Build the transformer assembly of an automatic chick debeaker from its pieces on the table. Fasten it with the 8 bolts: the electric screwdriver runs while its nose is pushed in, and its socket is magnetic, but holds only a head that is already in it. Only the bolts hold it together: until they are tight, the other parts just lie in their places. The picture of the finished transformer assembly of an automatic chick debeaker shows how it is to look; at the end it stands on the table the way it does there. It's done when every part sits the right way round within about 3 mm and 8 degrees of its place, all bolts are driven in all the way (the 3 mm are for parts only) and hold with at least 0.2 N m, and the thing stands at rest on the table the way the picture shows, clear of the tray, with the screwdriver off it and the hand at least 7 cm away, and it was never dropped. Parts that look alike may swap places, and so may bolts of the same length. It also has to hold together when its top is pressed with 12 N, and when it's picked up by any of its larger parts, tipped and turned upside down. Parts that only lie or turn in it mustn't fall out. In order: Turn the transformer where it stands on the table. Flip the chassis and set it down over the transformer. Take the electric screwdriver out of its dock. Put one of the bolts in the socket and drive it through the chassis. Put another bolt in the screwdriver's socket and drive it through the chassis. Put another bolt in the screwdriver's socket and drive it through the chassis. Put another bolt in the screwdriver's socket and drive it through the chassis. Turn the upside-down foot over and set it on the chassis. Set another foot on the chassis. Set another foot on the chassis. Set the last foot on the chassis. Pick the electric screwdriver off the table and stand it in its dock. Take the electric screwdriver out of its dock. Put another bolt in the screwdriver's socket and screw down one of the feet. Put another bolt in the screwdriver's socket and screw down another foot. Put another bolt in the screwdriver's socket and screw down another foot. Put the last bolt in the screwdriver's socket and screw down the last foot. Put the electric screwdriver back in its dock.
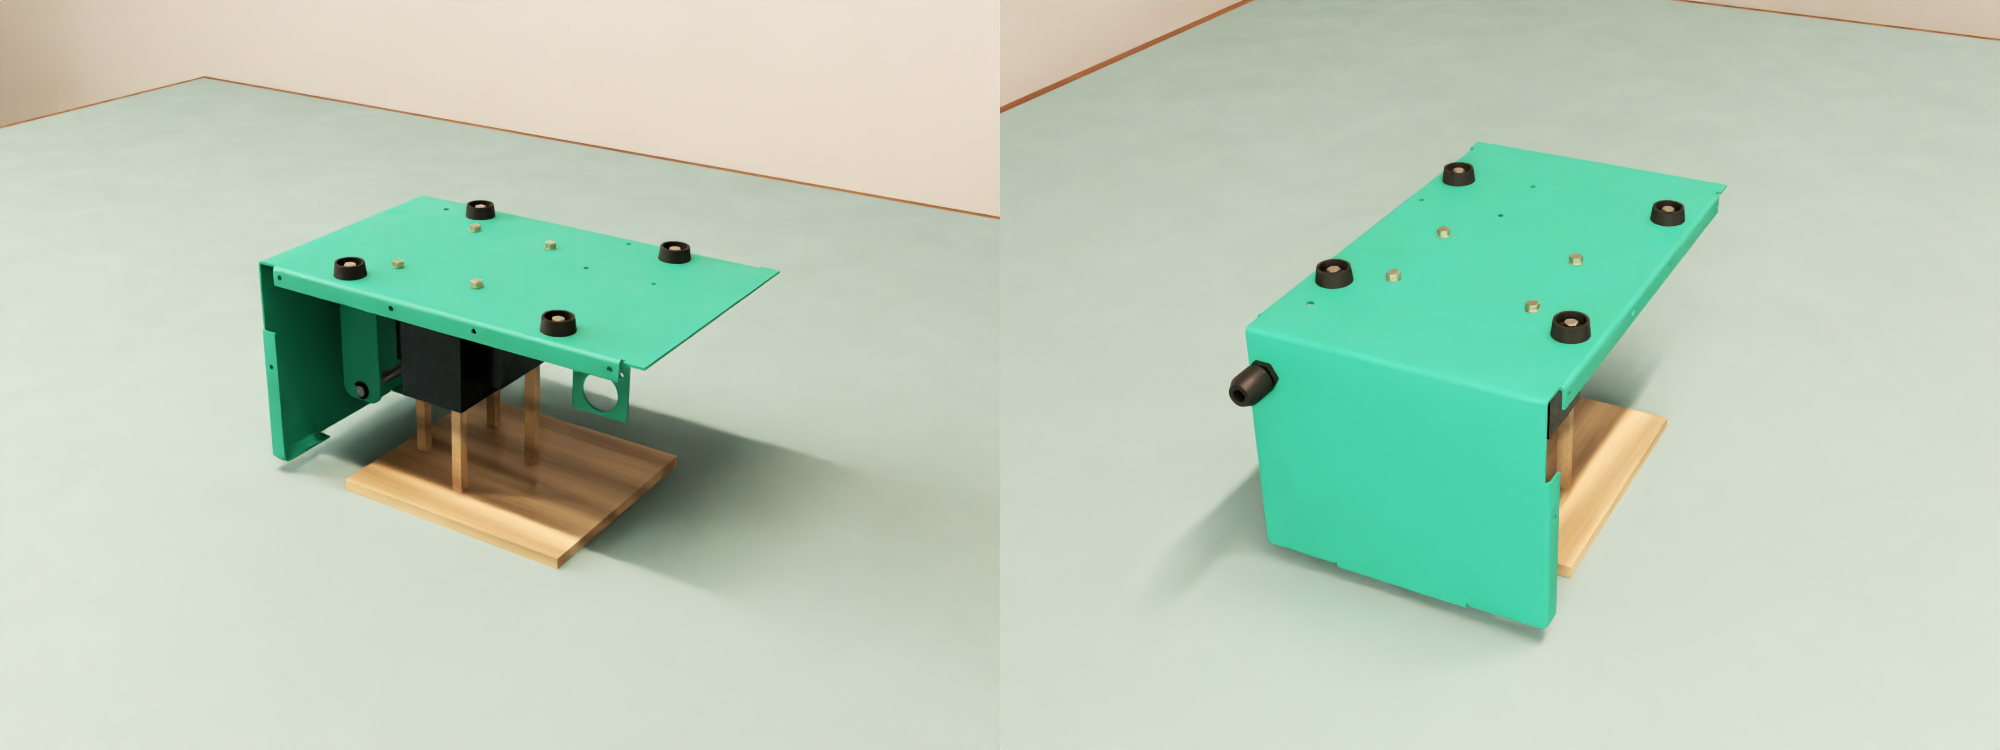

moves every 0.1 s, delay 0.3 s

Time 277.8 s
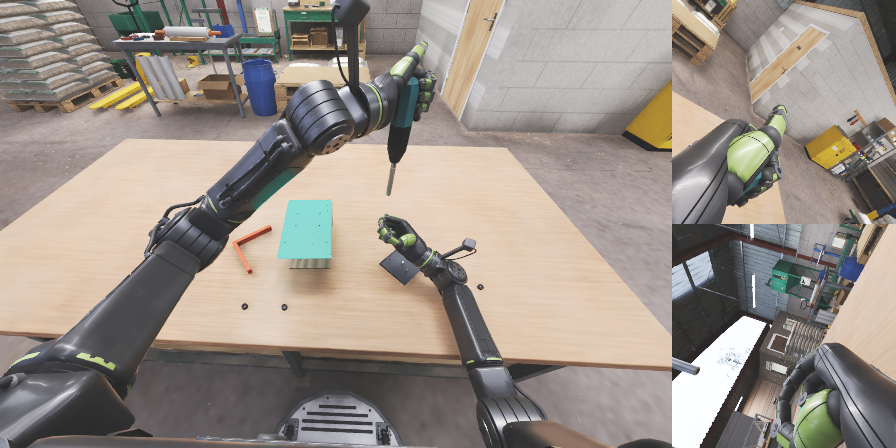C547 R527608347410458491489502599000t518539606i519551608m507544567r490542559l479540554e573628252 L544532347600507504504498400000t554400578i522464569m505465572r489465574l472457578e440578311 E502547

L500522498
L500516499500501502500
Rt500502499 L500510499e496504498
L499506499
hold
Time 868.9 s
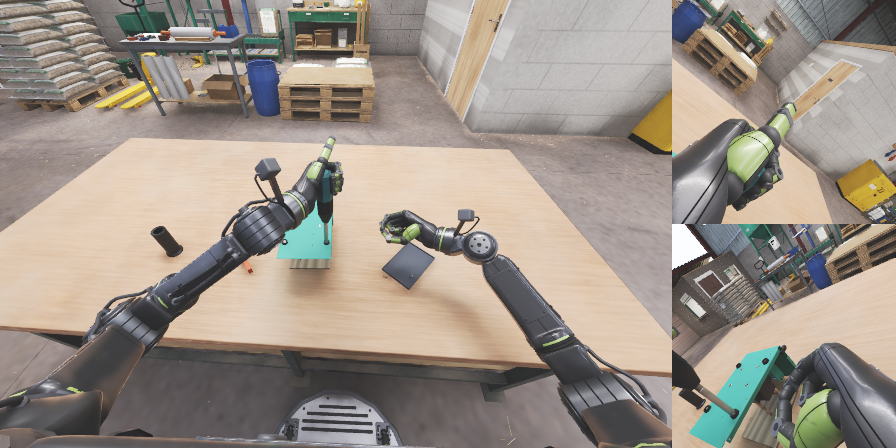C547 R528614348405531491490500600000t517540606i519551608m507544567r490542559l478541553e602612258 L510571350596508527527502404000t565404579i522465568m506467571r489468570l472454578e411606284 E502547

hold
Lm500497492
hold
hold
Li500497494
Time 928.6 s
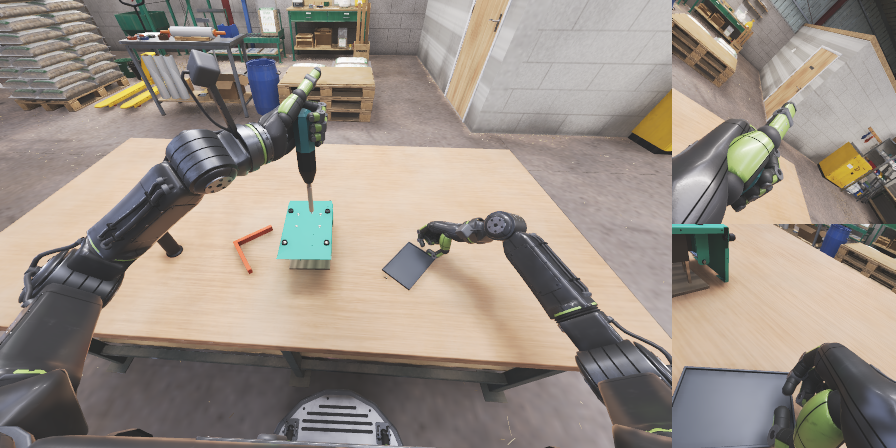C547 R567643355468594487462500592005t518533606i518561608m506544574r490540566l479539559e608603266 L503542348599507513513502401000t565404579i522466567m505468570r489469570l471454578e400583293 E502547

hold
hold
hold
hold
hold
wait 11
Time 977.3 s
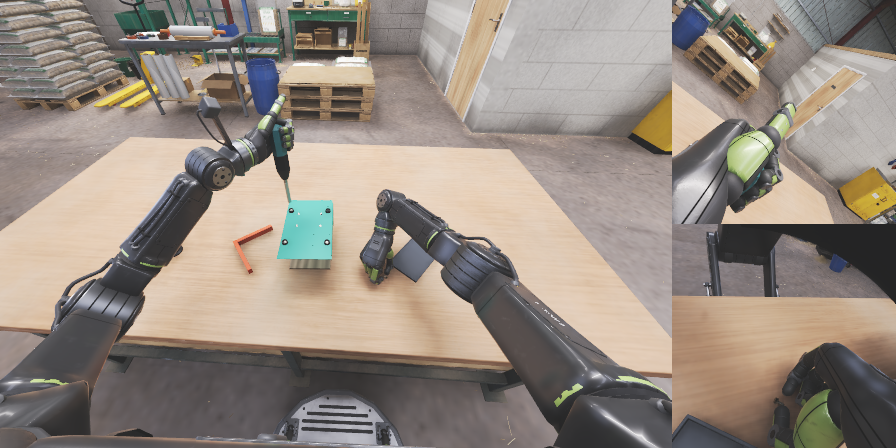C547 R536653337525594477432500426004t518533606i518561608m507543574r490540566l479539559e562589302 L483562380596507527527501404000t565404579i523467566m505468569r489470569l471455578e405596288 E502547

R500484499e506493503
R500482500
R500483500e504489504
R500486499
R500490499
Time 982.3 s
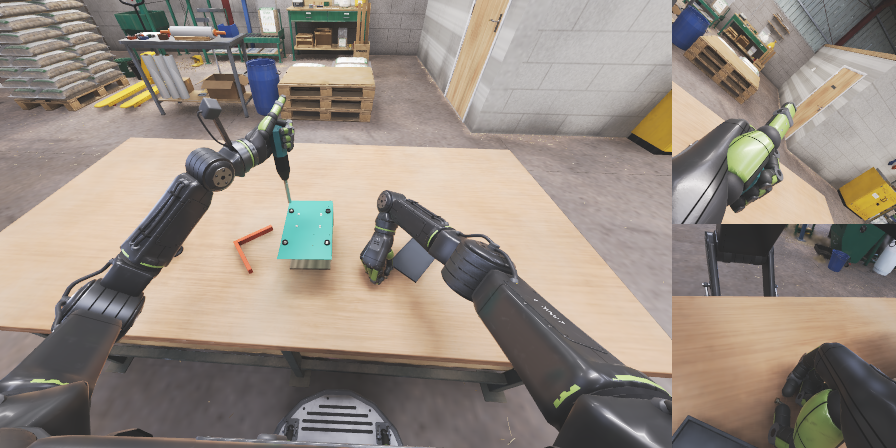C547 R536654338525594477432500427000t518536606i518558607m507543574r490540566l479539559e562588303 L483562380596507527527501404000t565404579i523467566m505468569r489470569l471455578e405596288 E502547

Rt500502500i500496500
Rt500503500
Rt500503500
Rt500499500
Rt500502499i501497498m500500499r500500499
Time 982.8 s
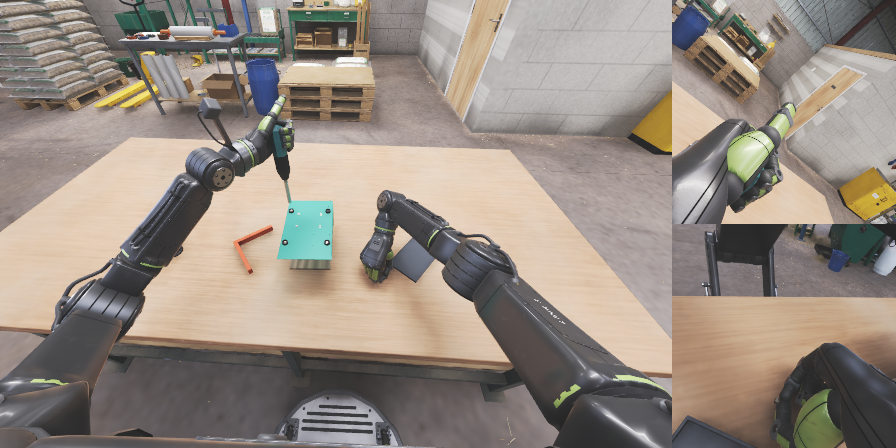C547 R536654337525594477432500427000t518538606i519552608m507543574r490540566l479539559e562588303 L483562380596507527527501404000t565404579i523467566m505468569r489470569l471455578e405596288 E502547

Rt500503498i501495497m500500497r500500497l501500497
hold
Rm500500497r500500497
Rm500500497r500500497l500500497
Rm500500497r500500497
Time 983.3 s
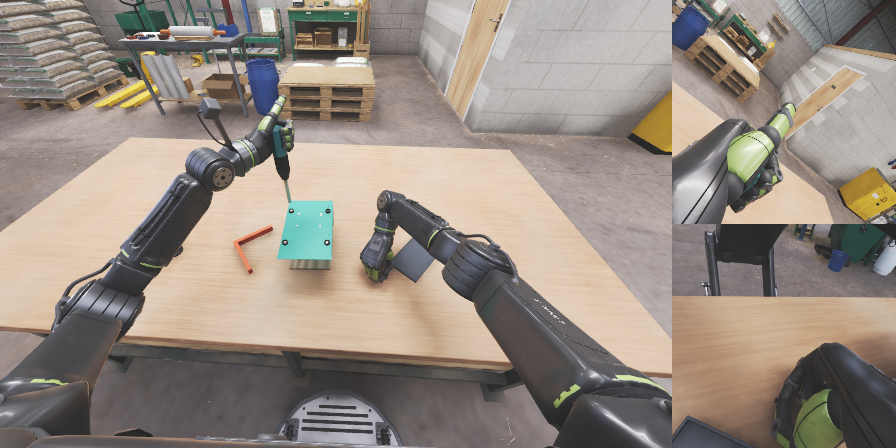C547 R536654337525594477432500427000t518539606i519552608m507543573r490540565l479539558e562588303 L483562380596507527527501404000t565404579i523467566m505468569r489470569l471455578e405596288 E502547

Rm500500497r500500497
Rm500500497r500501497l500501498e490512495
Ri501496498m500500497
R501499497l500501499
R501498498500500500500m500501498r499501499l500501500
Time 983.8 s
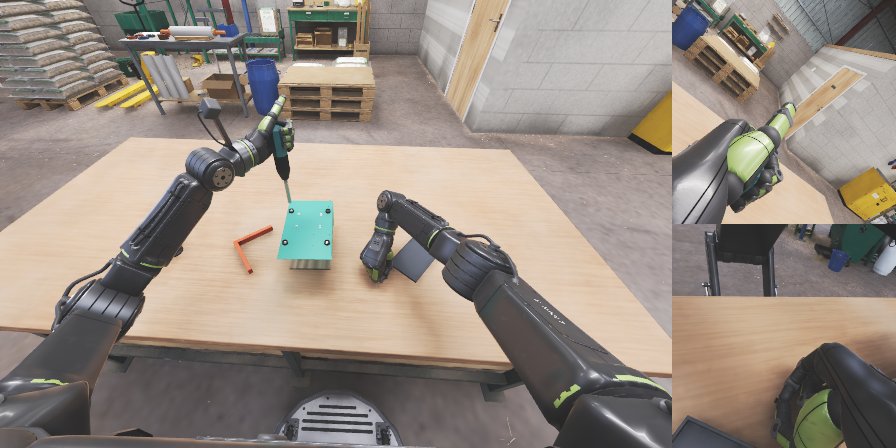C547 R536654337525594477432500427000t518539606i519552608m507544568r491540560l479539554e562588303 L483562380596507527527501404000t565404579i523467566m505468569r489470569l471455578e405596288 E502547

R502496498t500503499m500501500r499502500l500501500
R501494498i500497498
R501491498
R501488498m500500501r500500501l500500501e506496502
R501488498
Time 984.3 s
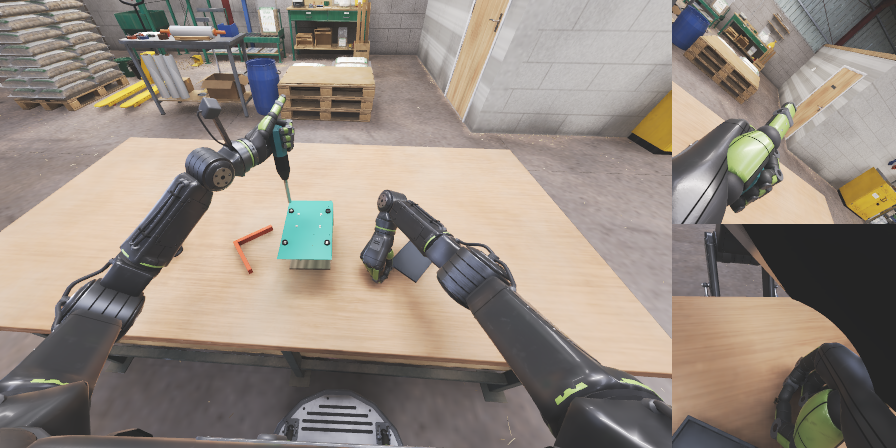C547 R536654337524594477432499427000t518539606i520551608m507544564r490541558l479540552e561592301 L483562380596507527527501404000t565404579i523467566m505468569r489470569l471455578e405596288 E502547

R501488498
R500490498m500500501e504494503
R500493498
R501495499
hold
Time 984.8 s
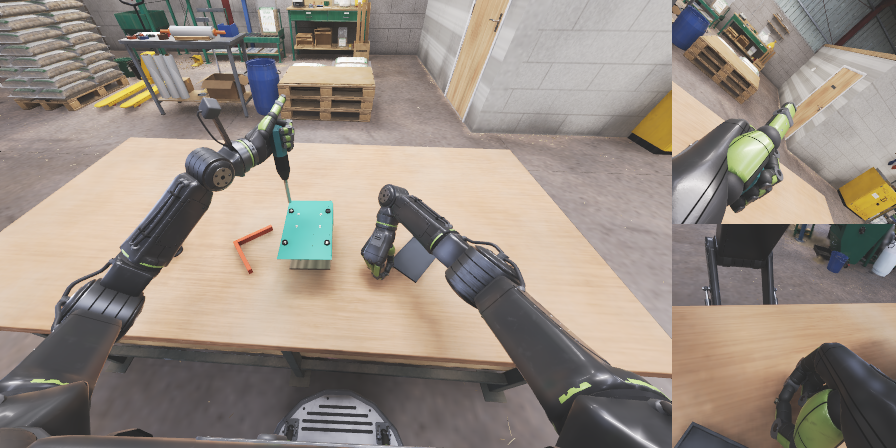C547 R536648337524594477432500427000t517539606i519551608m507544566r490542559l478541553e564591301 L483562380596507527527501404000t565404579i523467566m505468569r489470569l471455578e405596288 E502547

hold
hold
hold
R501499498
hold
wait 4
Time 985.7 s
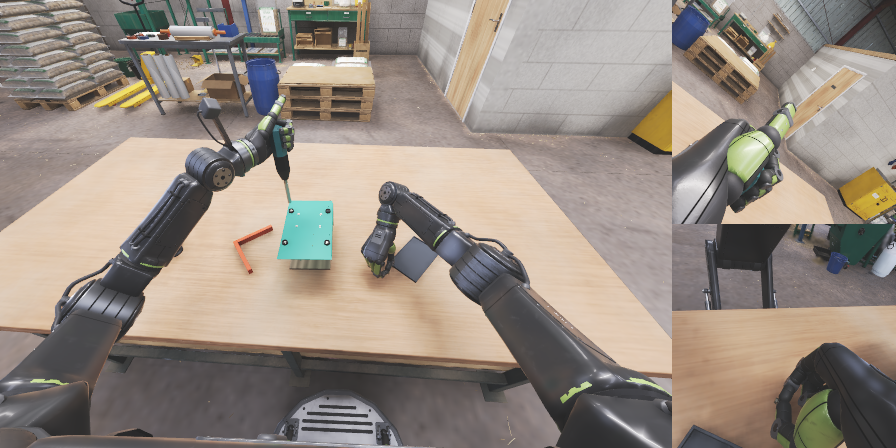C547 R536647337524594477432499427000t517539606i519551608m507544566r490542559l478541553e566590301 L483562380596507527527501404000t565404579i523467566m505468569r489470569l471455578e405596288 E502547

hold
hold
Ri501498499
hold
Rt501502499
Ri500497498
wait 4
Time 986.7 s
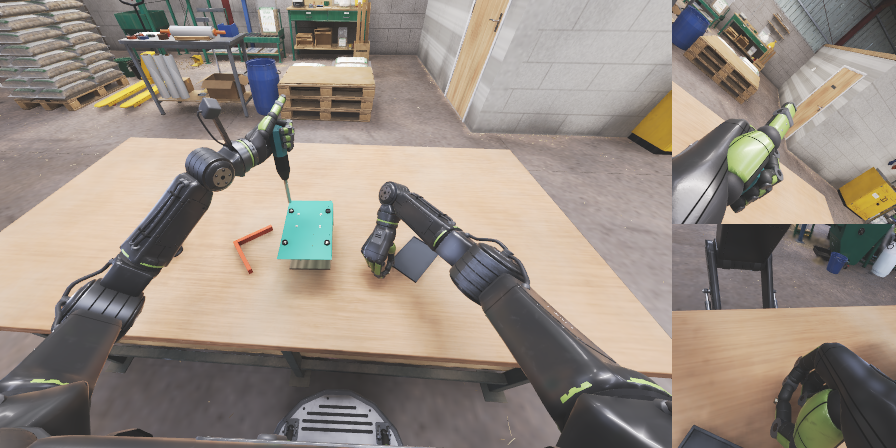C547 R536647337524594477432499427000t518539606i520551608m507544566r490542559l478541553e566590301 L483562380596507527527501404000t565404579i523467566m505468569r489470569l471455578e405596288 E502547

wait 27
R500500498
R500502498
R501505498e496496503
R501507499
R501508499
R500510498
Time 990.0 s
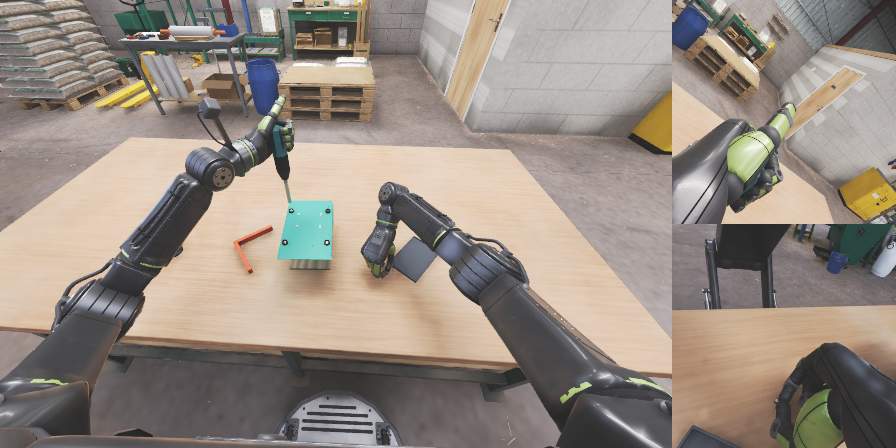C547 R536647337524594477432499427000t518539606i519551608m507544566r490542559l478541553e565590301 L483562380596507527527501404000t565404579i523467566m505468569r489470569l471455578e405596288 E502547

R500509498
R500506498
R501503498
R501501499
hold
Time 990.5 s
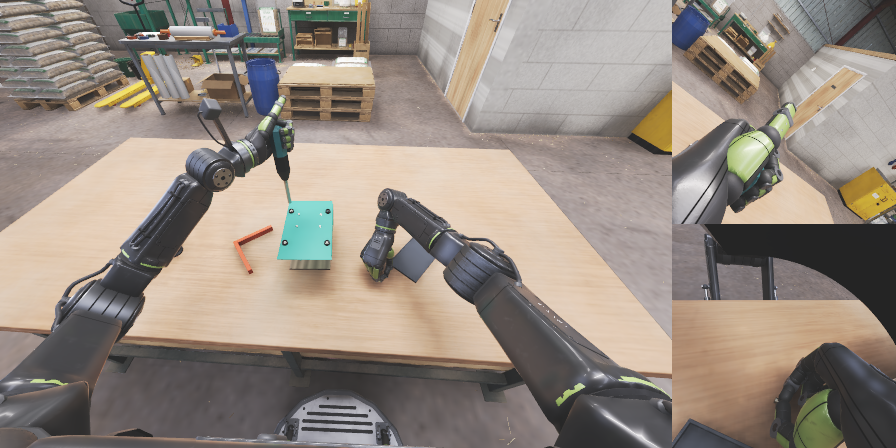C547 R536653337524594477432499427000t518539606i519551608m507544566r490542559l478541553e563590302 L483563380596507527527501404000t565404579i523467566m505468569r489470569l471455578e405596288 E502547

hold
hold
hold
hold
hold
Rt500501499i500499499
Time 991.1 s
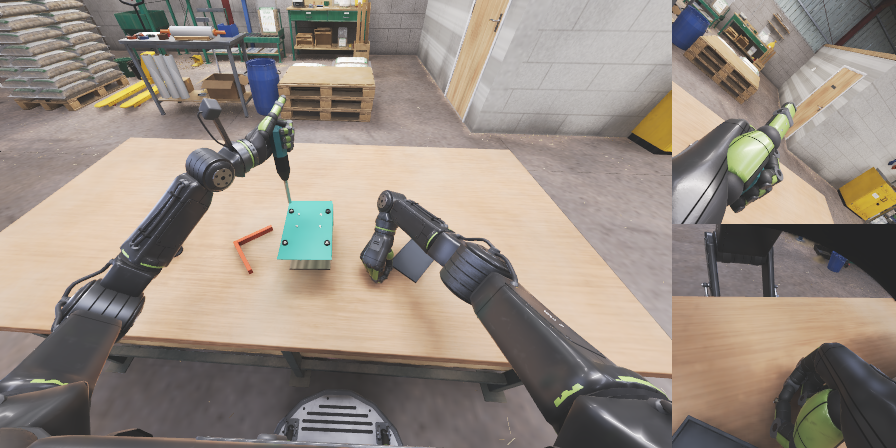C547 R536654337524594477432500427000t518539606i519551608m507544566r490542559l478541553e561590302 L483563380596507527527501404000t565404579i523467566m505468569r489470569l471455578e405596288 E502547

Rt500501500i500499500
Rt500498500i500502500
Rt500496500i499504500
Rt500492501i499510500m500500502r500499501l500500501
Rt500496500r500498503l501498503
Rr500498503
Rm499499505r500498503l501499503
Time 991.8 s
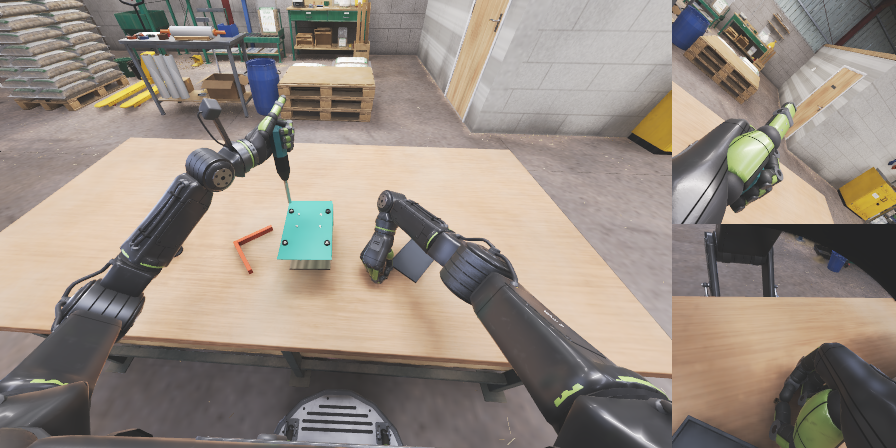C547 R536654337524594477432499427000t518536606i519554608m507544567r490542559l478541553e561590302 L483563380596507527527501404000t565404579i523467566m505468569r489470569l471455578e405596288 E502547

Rr500500502
Rm500500505r500500502l500500502
Rm500500502r500500502l500500502
Rr500500502
hold
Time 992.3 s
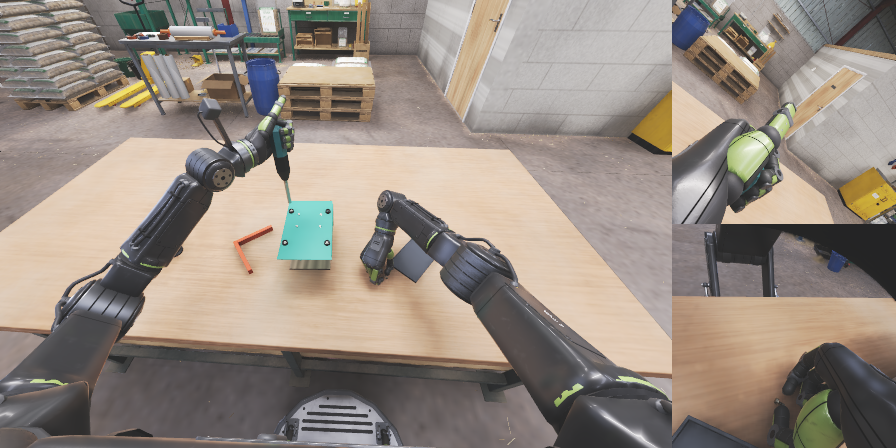C547 R536654337524594477432499427004t518533606i518562608m506543572r490540563l479539557e561590302 L483563380596507527527501404000t565404579i523467566m505468569r489470569l471455578e405596288 E502547

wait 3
R500497498
R500494498
R501489498
R501485499e507494503
R500483500
R500483500e505490505
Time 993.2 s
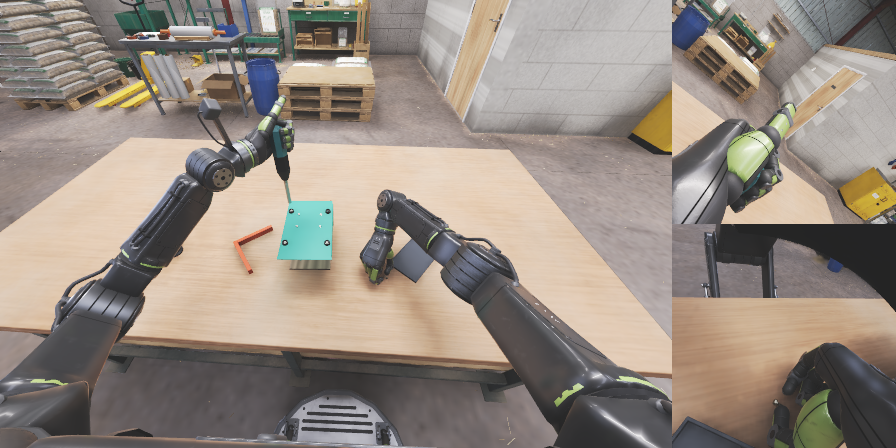C547 R536653337524594477432500427005t518533606i518562608m506543574r490540566l479539559e562590302 L483563380596507527527501404000t565404579i523467566m505468569r489470569l471455578e405596288 E502547

R500485500
R500489499
hold
hold
R501499499
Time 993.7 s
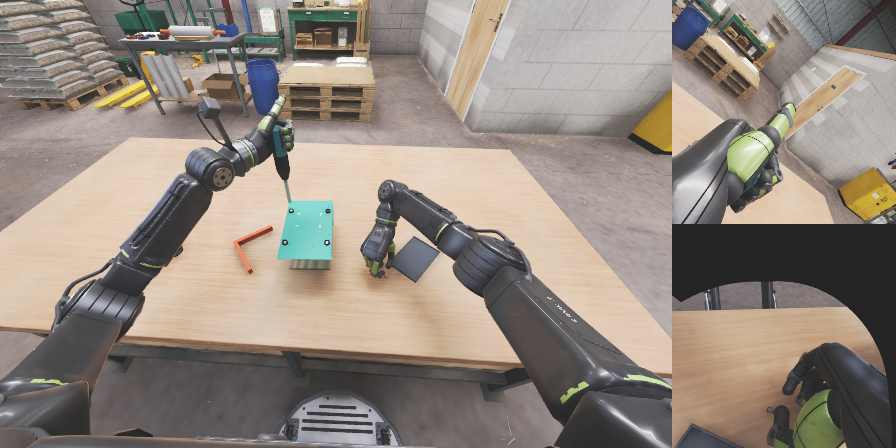C547 R536645338524594477432500427005t518533606i518562608m506543574r490540566l479539559e566586303 L483562380596507527527501404000t565404579i523467566m505468569r489470569l471455578e405596288 E502547

hold
hold
hold
hold
hold
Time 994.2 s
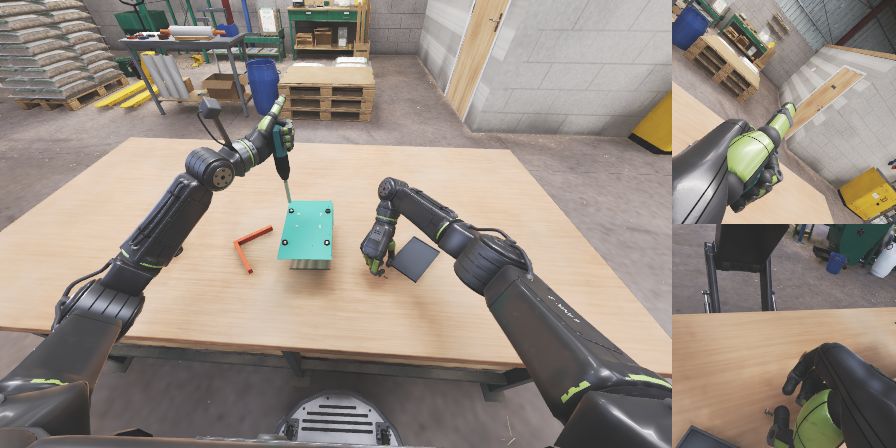C547 R535644338524594477432499427005t518533606i518562608m506543574r490540566l479539559e567586303 L483562380596507527527501404000t565404579i523467566m505468569r489470569l471455578e405596288 E502547

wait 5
R501501498
R501505498
R502508497500501500500
R502510497
R502512498500501500500
R502512498500501500500
R502509498
R501506498
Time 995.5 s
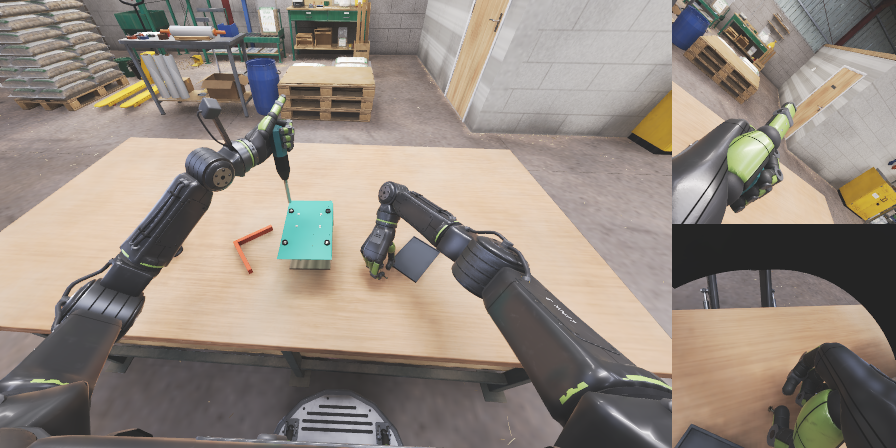C547 R536648338524594476431499428005t518533606i518562608m506543574r490540566l479539559e566587303 L483562380596507527527501404000t565404579i523467566m505468569r489470569l471455578e405596288 E502547

R501504498
R501502498
hold
hold
hold
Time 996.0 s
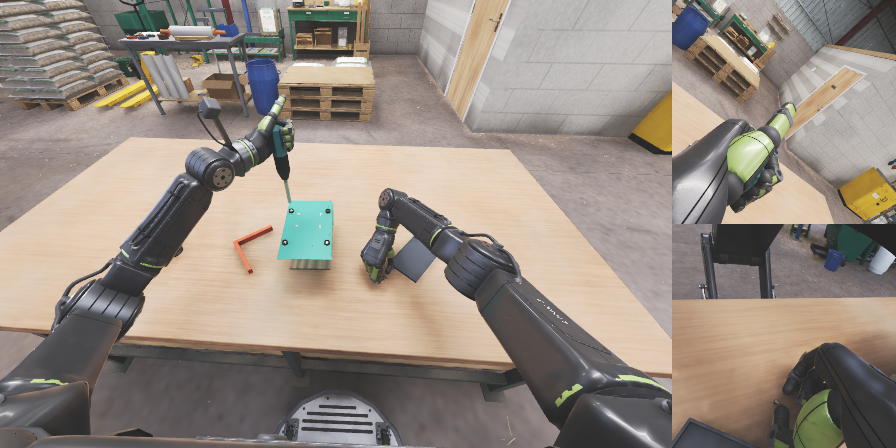C547 R536653338524594476430499428005t518533606i518562608m506543574r490540566l479539559e563588303 L483562380596507527527501404000t565404579i523467566m505468569r489470569l471455578e405596288 E502547

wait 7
R500501498
R500503498
R501503498
hold
hold
Rt499504500i500495500
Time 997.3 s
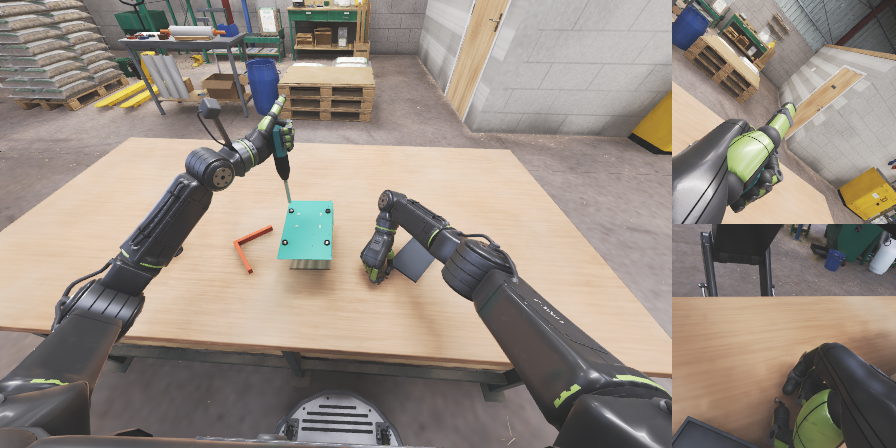C547 R536654338524594476430499428004t518533606i518562608m506543574r490540566l479539559e562588303 L483562380596507527527501404000t565404579i523467566m505468569r489470569l471455578e405596288 E502547

hold
R501500498
Ri501495501
hold
Rt500499501i501495500
Rt500499500i500499499
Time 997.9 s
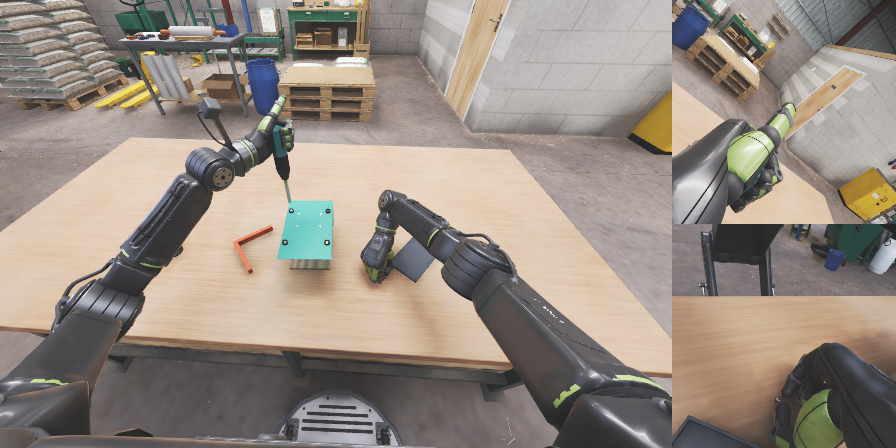C547 R536654338524594476430499428000t518536606i518558608m506543574r490540566l479539559e562588303 L483562380596507527527501404000t565404579i523467566m505468569r489470569l471455578e405596288 E502547

Rt500502499i500497498m500500499r500501499l500500499
Rt500504499i500496498m500500497r500500497l501500497
hold
Rm500500497r500500497
R500500498m500500497r500500497l500500498
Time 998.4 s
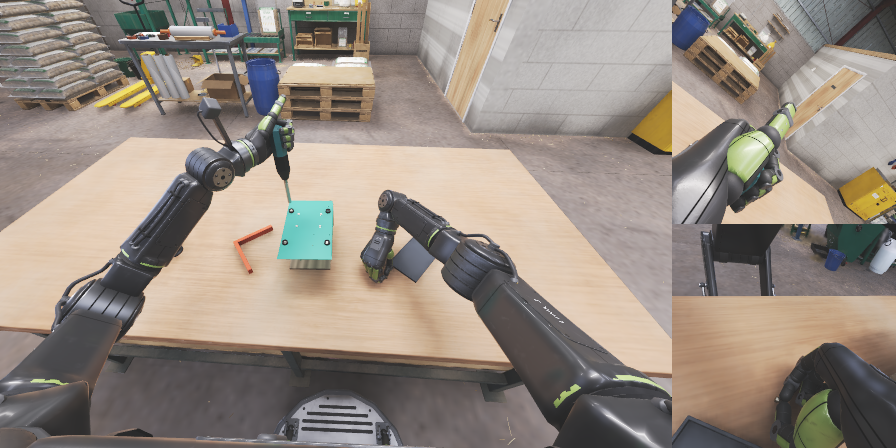C547 R536654338524594476430499428000t517537605i519553607m506543574r490540565l479539559e562588303 L483562380596507527527501404000t565404579i523467566m505468569r489470569l471455578e405596288 E502547

Rt501503499i501496498m500500497l500500498
Rm500500497r500500497l500500498
Rm500500497r500501497l500501498
Rm500500497
Ri500497498l500501498
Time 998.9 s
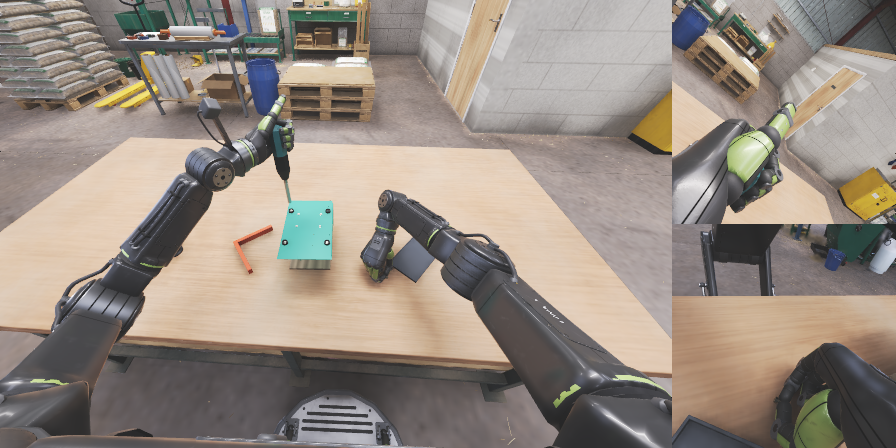C547 R536654338524594476430500428000t518538605i519551607m506543569r490540561l479539555e561588303 L483562380596507527527501404000t565404579i523467566m505468569r489470569l471455578e405596288 E502547

Rm500501498r500501499l500501499e492513494
Rt500503499
R501499497500501500500r500502499
R502498497i501498499m500500501
R501495497t500502499r500501500
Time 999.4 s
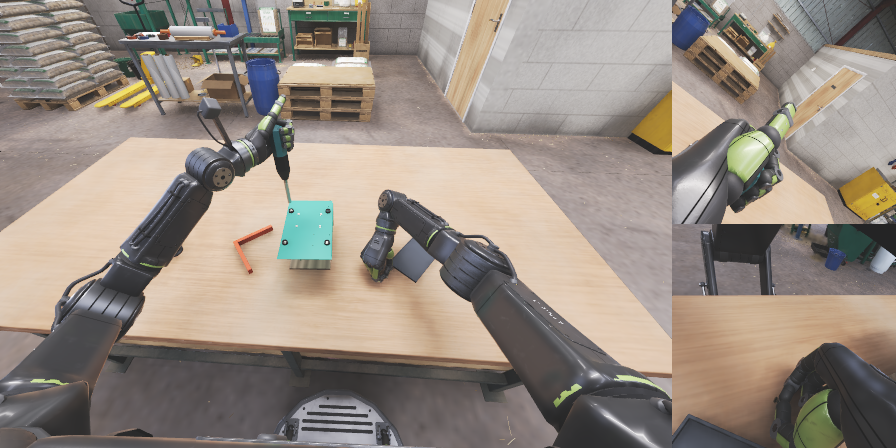C547 R536654338524594476430500428000t518538606i519551607m506544565r490541558l479540552e560590302 L483562380596507527527501404000t565404579i523467566m505468569r489470569l471455578e405596288 E502547

R501492498m500500502r500500501l500500501
R501489498i500498499e504494502
R500488498r500499501
R500488499
R501490498m500500501l501500501e505496503
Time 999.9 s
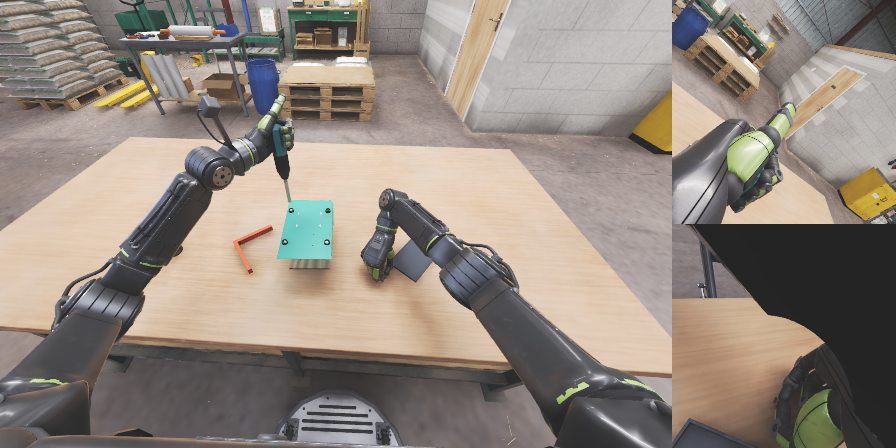C547 R536652338524594476430500429000t518538606i520551607m506544565r490542557l478541552e562592301 L483562380596507527527501404000t565404579i523467566m505468569r489470569l471455578e405596288 E502547

R501491498r499500501
R501494498
hold
hold
hold
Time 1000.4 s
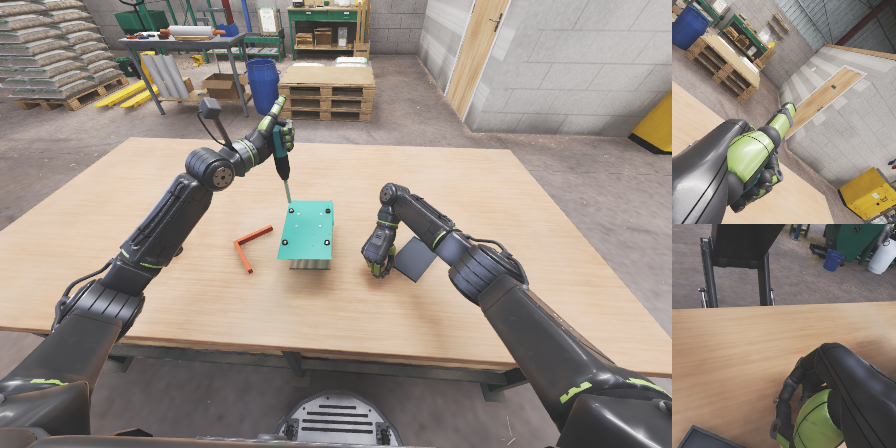C547 R536648337524594476430500429000t518538606i520551607m506544566r490542559l479541554e566590301 L483562380596507527527501404000t565404579i523467566m505468569r489470569l471455578e405596288 E502547

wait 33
Ri500498498
hold
Rt499501500
hold
hold
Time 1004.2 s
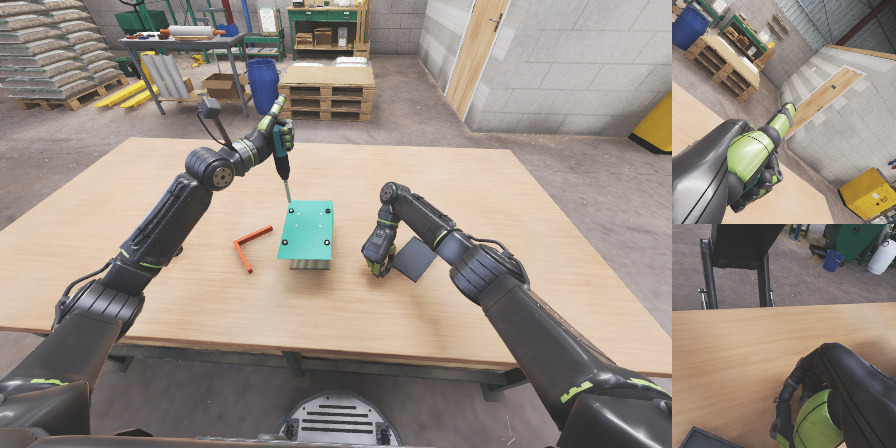C547 R536647337524594476430500429000t518538606i519551607m506544567r490542559l479541554e566590301 L483562380596507527527501404000t565404579i523467566m505468569r489470569l471455578e405596288 E502547

hold
hold
hold
Rt500502499
hold
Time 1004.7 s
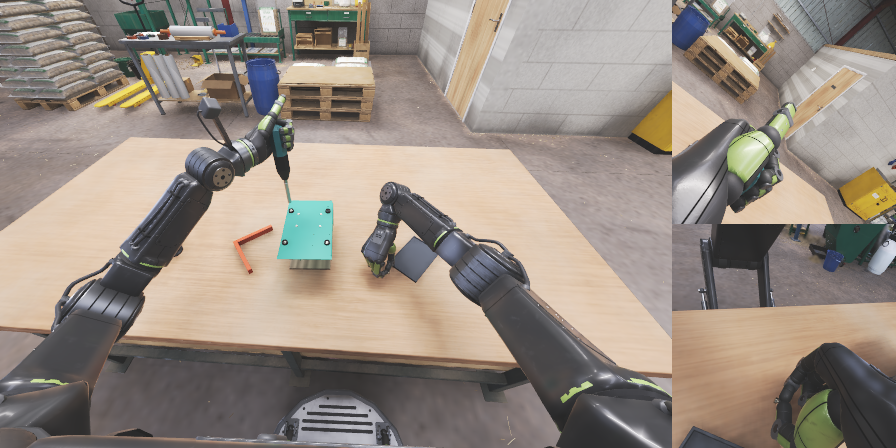C547 R536647337524594476430500429000t517538606i519552607m506544567r490542559l479541554e566590301 L483562380596507527527501404000t565404579i523467566m505468569r489470569l471455578e405596288 E502547

R500501499
R500503499t501502499i500499500e496495503
R501507499
R502509500
R501510499
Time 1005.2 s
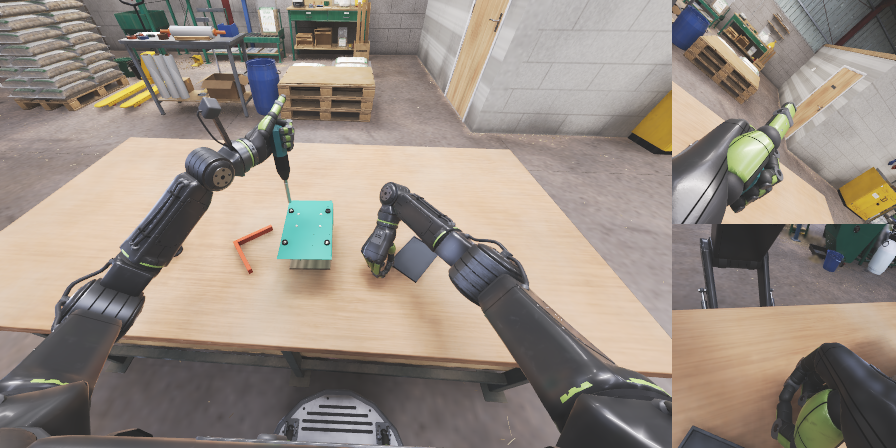C547 R536648337524594476430499429000t517539606i519551606m506544567r490542559l479541554e565590301 L483562380596507527527501404000t565404579i523467566m505468569r489470569l471455578e405596288 E502547

R500509499
R500506499
R500502499
hold
R501499498
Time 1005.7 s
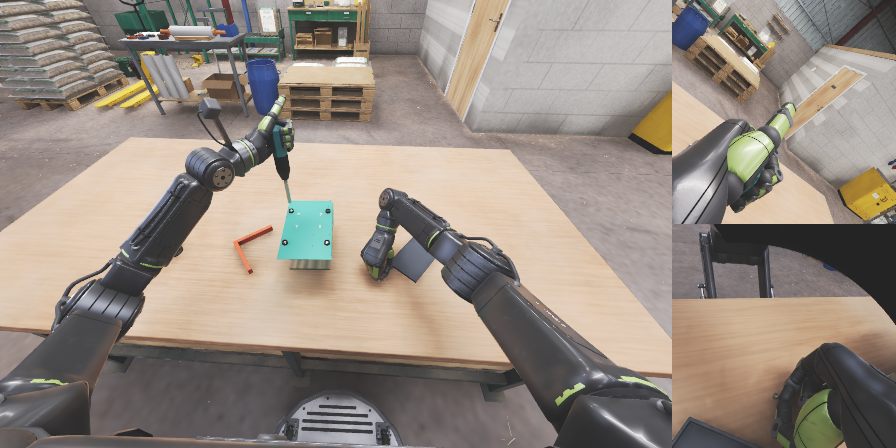C547 R536653338524594476430499429000t518539606i519551607m506544567r490542559l479541554e562589302 L483562380596507527527501404000t565404579i523467566m505468569r489470569l471455578e405596288 E502547

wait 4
Rt500500499i500500501m500499501r500500501l501499501
Rt500497500i499505501m500500502r501499503l501499502
Rt500494501i499509501m500498505r500499505l501498503
Ri499510501r500499505l500498503
Ri499507501m500499504r500499503
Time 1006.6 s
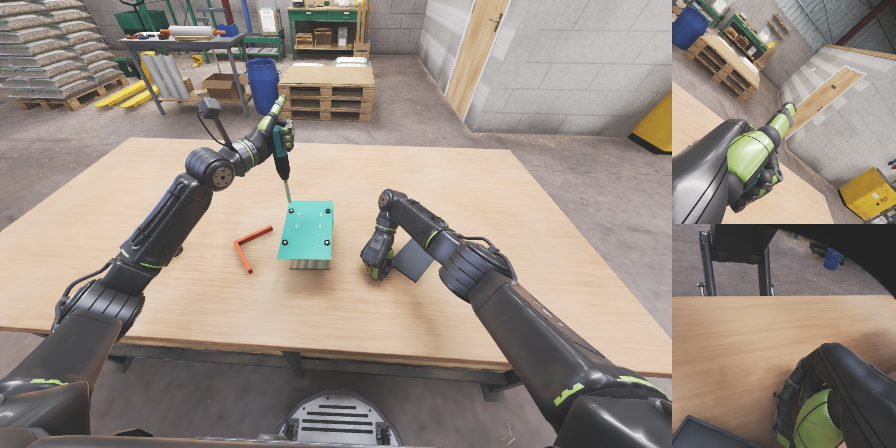C547 R536654338524594476430500429000t517539606i519551607m507544567r490542560l479541554e561589302 L483562380596507527527501404000t565404579i523467566m505468569r489470569l471455578e405596288 E502547

Rr500500502l500500502
Rm500501502
hold
Ri500499500
hold
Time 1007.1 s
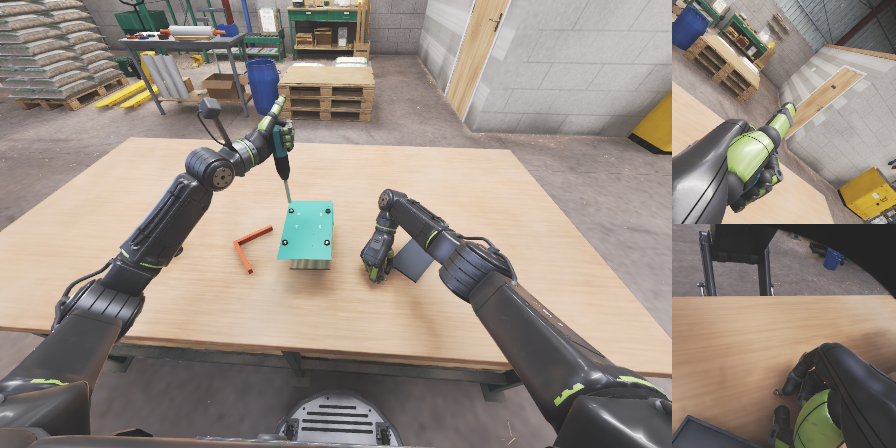C547 R536654338524594476430500429004t517533606i518562608m507542573r490540565l479538558e561589302 L483562380596507527527501404000t565404579i523467566m505468569r489470569l471455578e405596288 E502547

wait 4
R500497498
R500492498
R501487498
R501484498
R500483499e507492504
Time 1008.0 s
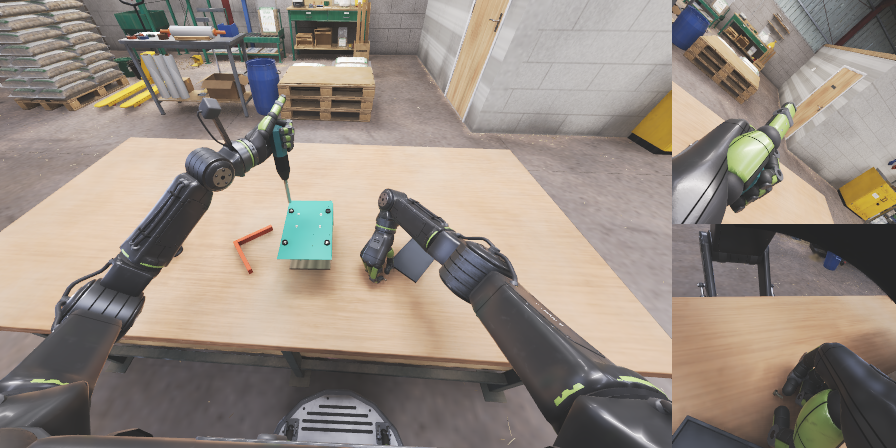C547 R536653338524594476430500429004t517533607i518561608m507543574r490540566l479539559e561589302 L483562380596507527527501404000t565404579i523467566m505468569r489470569l471455578e405596288 E502547

R499484499
R500486499
R500491498e501494503
hold
hold
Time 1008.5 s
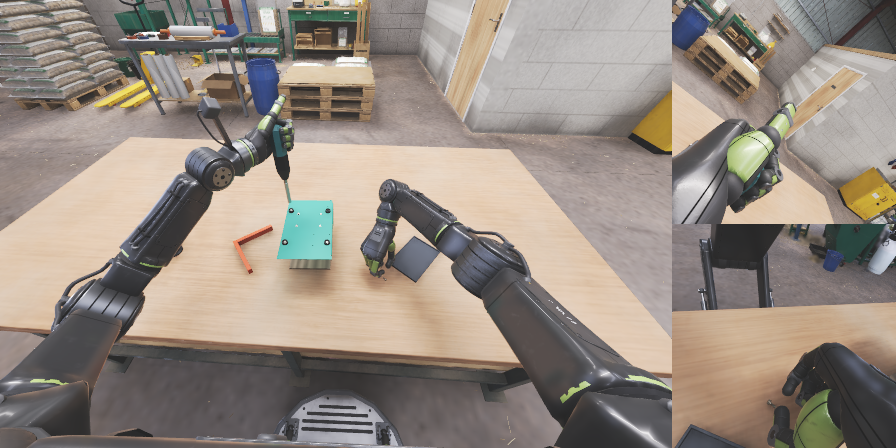C547 R536645338524594476430500429004t517533607i518561608m507543574r490540566l479539559e566587303 L483562380596507527527501404000t565404579i523467566m505468569r489470569l471455578e405596288 E502547

hold
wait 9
R501501498500501500500
R501504497500503500500
R501508496500506500500e505502499
R501511495500507500500
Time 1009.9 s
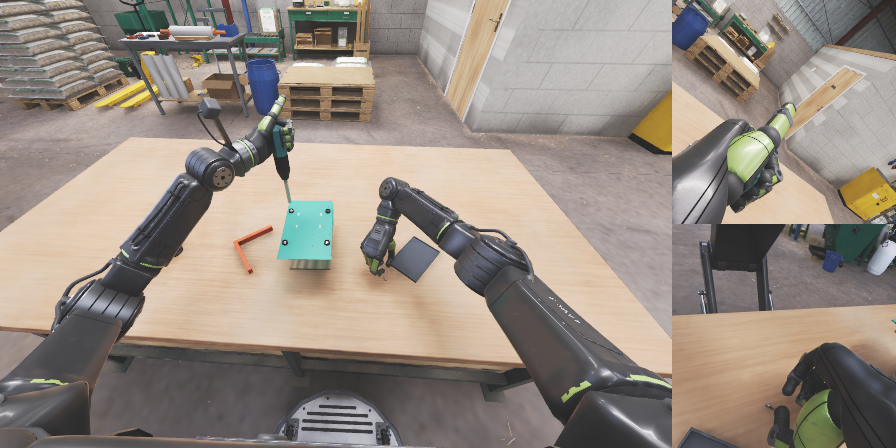C547 R535644338524594476430500429004t517533607i518561608m507543574r490540566l479539559e567586303 L483562380596507527527501404000t565404579i523467566m505468569r489470569l471455578e405596288 E502547

R501512495500507500500
R500512496501507501500
R501510496501505500500
R501506497500503500500
R501503498
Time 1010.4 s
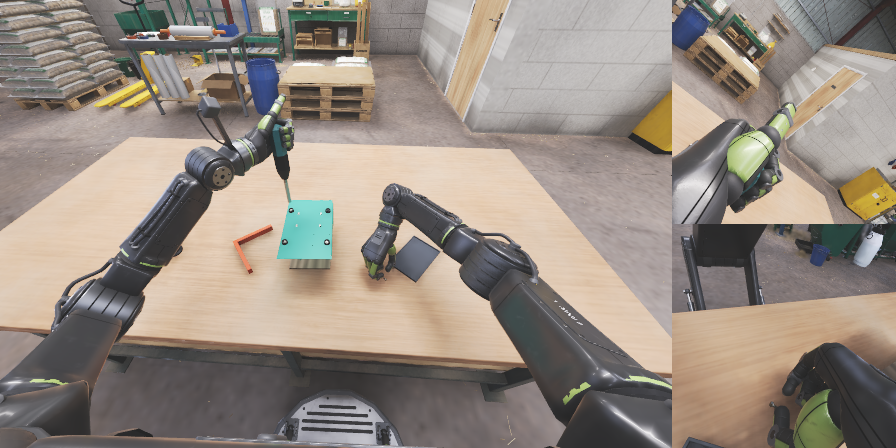C547 R535649337522594473423500436004t517533607i518561608m507543574r490540566l479539559e569588302 L483562380596507527527501404000t565404579i523467566m505468569r489470569l471455578e405596288 E502547

hold
R500500499
hold
R501499498
hold
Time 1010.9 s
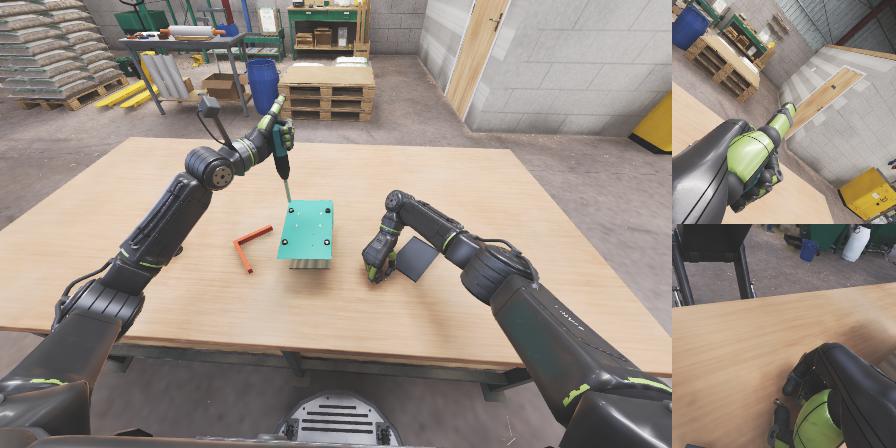C547 R535652336520594472420499440004t517533607i518561608m507543574r490540566l479539559e570590301 L483562380596507527527501404000t565404579i523467566m505468569r489470569l471455578e405596288 E502547

hold
hold
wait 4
R500501499
R500503499
R501503498
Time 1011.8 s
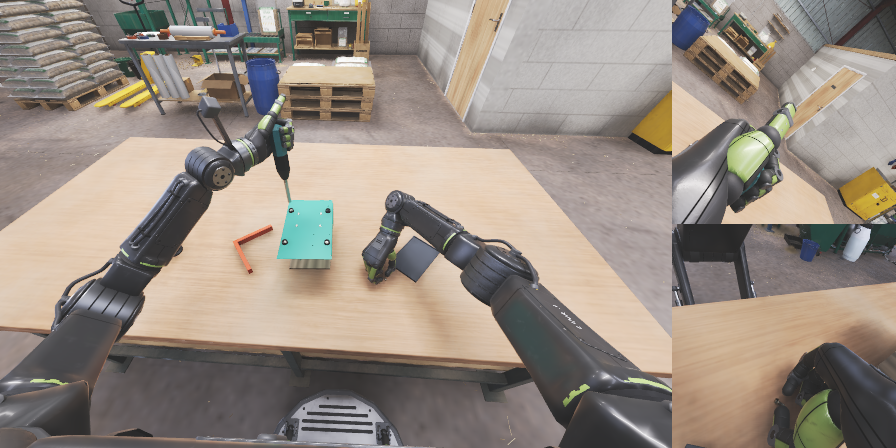C547 R535653336520594472420499440004t517533607i518561608m507543574r490540566l479539559e570590301 L483562380596507527527501404000t565404579i523467566m505468569r489470569l471455578e405596288 E502547

R501502498
hold
R501501498t500504500i501495500
hold
Ri501495500
R501500498i500495500
